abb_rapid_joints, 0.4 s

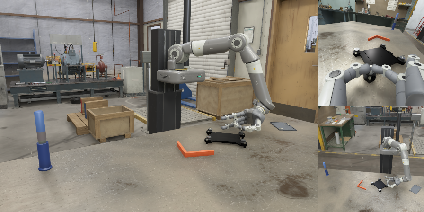R joints -26 74 5 86 -101 100 -143, 590 18 49, 18 -94 -30, -98 -21 7, 2, tips 0 -14 158, 30 108 170, 0 11 160, -30 105 171. Torso joints 796. Base. Camera 1328 -952 426, -83 52 -22, 53 85 0
MoveAbsJ [-26.4,74.5,4.5,85.6,-100.6,99.8,-142.7], vmax, fine, tool0;
g_MoveTo 1.5;
Set_thumb [0.0,-13.6,157.8];
Set_index [30.3,107.7,170.4];
Set_middle [0.0,11.2,160.3];
Set_ring [-30.3,105.0,171.2];
Set_torso [796.0];
Set_base [0.0,0.0,0.0];

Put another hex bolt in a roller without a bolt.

g_MoveTo 3.8;
Set_thumb [0.0,-15.7,157.9];
Set_index [30.3,108.7,170.4];
Set_middle [0.0,13.2,160.3];
Set_ring [-30.3,105.7,171.0];
